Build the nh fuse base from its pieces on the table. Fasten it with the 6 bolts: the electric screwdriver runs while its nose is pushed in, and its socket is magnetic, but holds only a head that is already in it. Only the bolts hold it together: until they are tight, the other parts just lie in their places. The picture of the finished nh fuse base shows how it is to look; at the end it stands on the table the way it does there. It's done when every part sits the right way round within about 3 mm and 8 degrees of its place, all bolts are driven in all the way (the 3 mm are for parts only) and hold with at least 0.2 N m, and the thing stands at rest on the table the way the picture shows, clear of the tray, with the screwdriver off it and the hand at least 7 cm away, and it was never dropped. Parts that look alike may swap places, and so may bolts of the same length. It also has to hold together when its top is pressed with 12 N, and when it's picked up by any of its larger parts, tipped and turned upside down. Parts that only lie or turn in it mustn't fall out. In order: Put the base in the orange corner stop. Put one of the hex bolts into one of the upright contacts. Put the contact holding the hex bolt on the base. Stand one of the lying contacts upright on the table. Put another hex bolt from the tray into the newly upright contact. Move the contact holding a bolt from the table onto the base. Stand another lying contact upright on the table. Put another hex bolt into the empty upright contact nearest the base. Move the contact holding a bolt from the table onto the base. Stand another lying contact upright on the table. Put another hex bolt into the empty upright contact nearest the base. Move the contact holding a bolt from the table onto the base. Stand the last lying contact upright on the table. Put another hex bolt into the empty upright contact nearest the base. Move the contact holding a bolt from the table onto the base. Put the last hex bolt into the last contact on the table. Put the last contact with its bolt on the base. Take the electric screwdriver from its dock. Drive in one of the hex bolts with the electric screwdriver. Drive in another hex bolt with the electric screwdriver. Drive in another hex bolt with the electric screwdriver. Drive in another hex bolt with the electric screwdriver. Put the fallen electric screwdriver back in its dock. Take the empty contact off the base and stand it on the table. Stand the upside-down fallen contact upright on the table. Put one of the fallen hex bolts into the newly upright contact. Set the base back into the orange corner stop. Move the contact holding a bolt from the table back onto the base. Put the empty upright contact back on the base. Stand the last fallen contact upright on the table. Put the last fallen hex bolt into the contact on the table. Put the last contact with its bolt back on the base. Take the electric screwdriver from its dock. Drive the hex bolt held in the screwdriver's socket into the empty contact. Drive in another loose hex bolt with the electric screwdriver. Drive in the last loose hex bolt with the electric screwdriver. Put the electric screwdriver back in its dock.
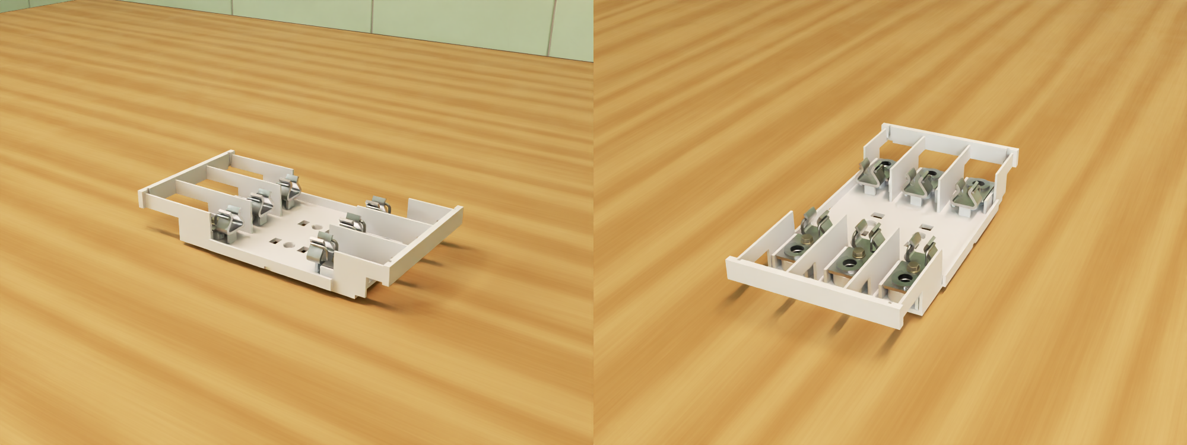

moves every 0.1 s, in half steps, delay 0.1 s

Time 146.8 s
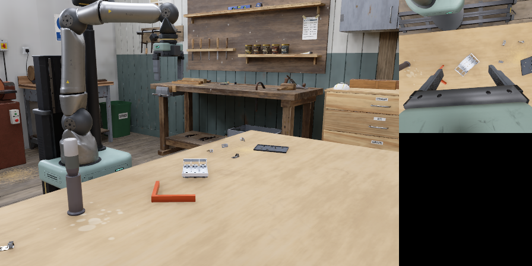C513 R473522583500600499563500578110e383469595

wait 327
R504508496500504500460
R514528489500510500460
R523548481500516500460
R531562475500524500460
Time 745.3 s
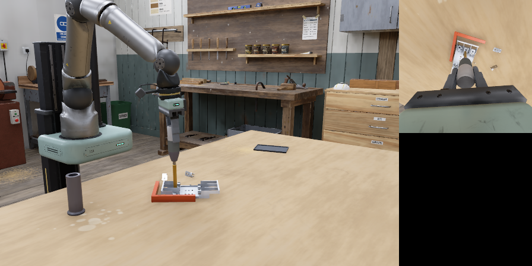C513 R481564513508600502462501593036e407461548

hold
hold
hold
hold
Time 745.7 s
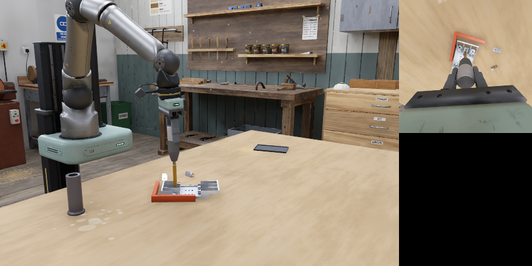C513 R481564512508600502462501593035e407461547

hold
R498504502
R498502500
R500500500
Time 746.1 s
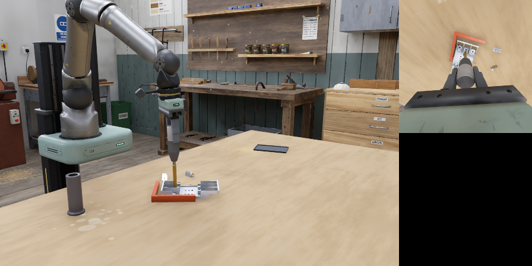C513 R481564513508600502462501593036e407461547

hold
hold
hold
hold
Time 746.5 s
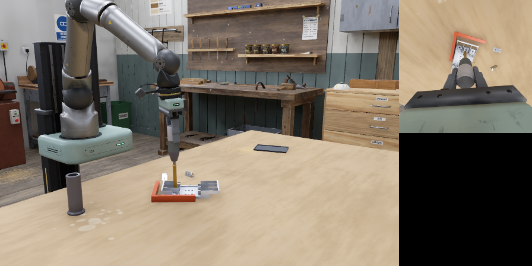C513 R482564512508600502462501593036e407461547

hold
hold
hold
hold
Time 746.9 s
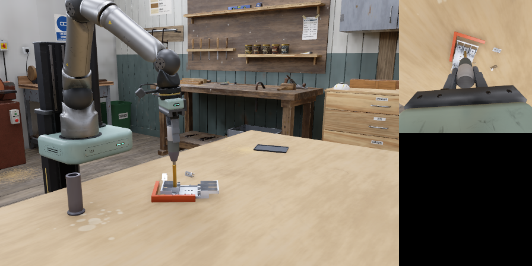C513 R481564513507600502462500593036e407461547

hold
hold
hold
hold
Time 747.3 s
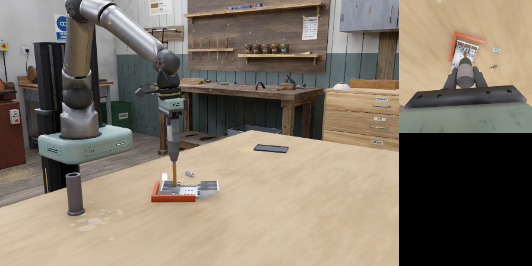C513 R482564513508600502462501593036e407461547

hold
hold
hold
R500504500
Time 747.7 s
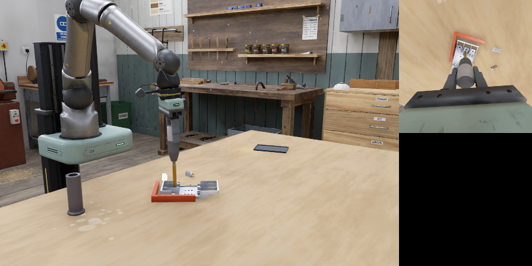C513 R481564513507600503462500593036e407461547

R500502500
hold
R498504500
R498502500502490502500
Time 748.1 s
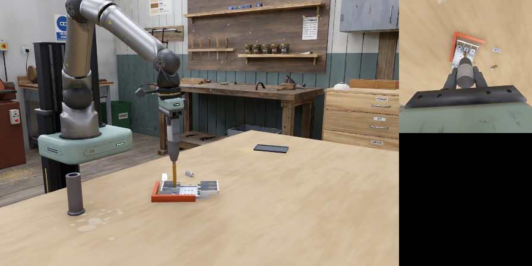C513 R482564513508600502462501593036e407461547

R500502500502474504500e495510484
R498500502502462504500
R496500500502458502500
R496500502500458502500
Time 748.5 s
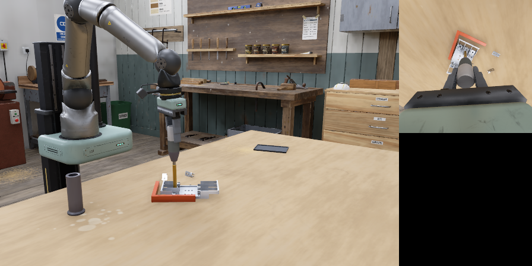C513 R481563513506600504443500582035e405463544

R498502500500458502500
R500504500500456502500
R500502498500456502500
R500500498500458502500
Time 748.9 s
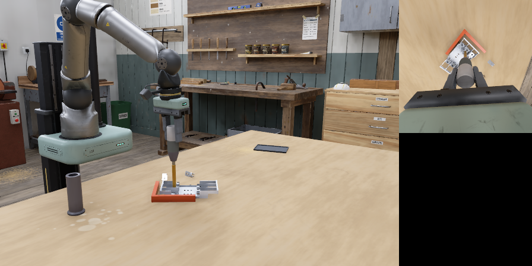C513 R481564513505600505422500563036e405464542

R498504498500458502500
R498502498500458502500
R498502498500458502500
R498502498500458502500
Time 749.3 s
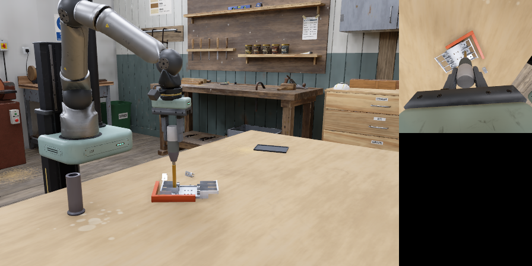C513 R481563512503600506405501530036e403466539

R496502500500458502500
R496500500500464502500
R496502500500472504500
R494502498500482504500
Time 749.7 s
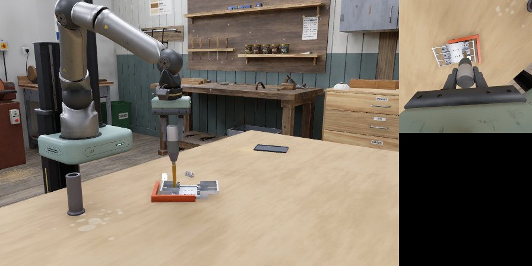C513 R480563512502600506400502504036e402467537

R492502496e498508490
R488504495
R486502493
R486502493
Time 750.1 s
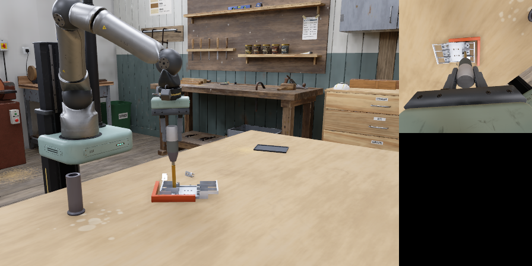C513 R479563512503600506400503496036e400468536

R490502494
hold
R492502498
hold
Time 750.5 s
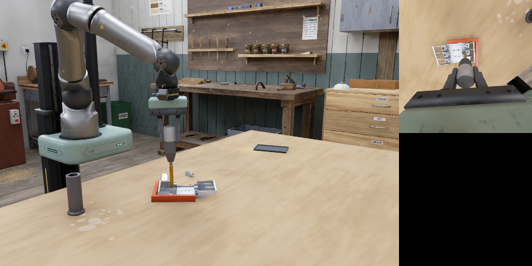C513 R478563511502600506400502496036e400468536

hold
hold
hold
hold
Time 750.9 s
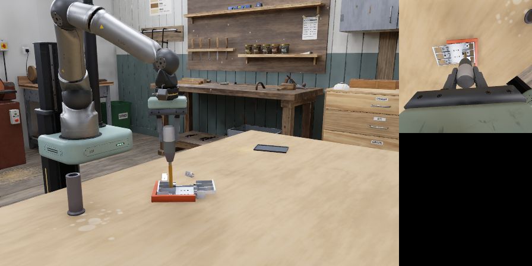C513 R478563510501600506400501496036e400468536

hold
hold
hold
hold
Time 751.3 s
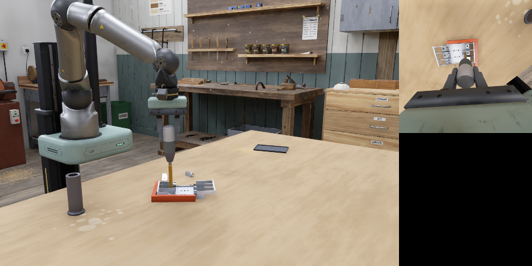C513 R478563510501600505400502496036e399468536

hold
hold
hold
R498504502
